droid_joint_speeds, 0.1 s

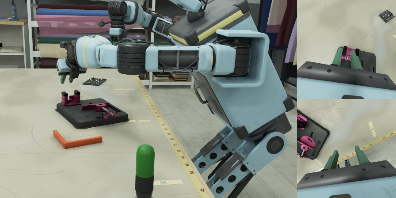R joints 144 71 -91 121 106 -103 71, 410 -341 221, -1 -1 -100, -33 -95 1, 52. L joints 122 6 -92 69 -84 44 -8, 635 -133 142, 26 -65 -71, -92 -38 0, 26. Torso joints 330. Base. Camera 554 1347 488, -17 -95 -28, -99 17 4

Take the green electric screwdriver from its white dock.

[0.00, 0.00, 0.00, 0.00, 0.00, 0.00, 0.01, 0.53, 0.00, 0.09, 0.00, 0.09, 0.00, 0.00, -0.01, 0.77, 0.000, 0.000, 0.000, 0.00]
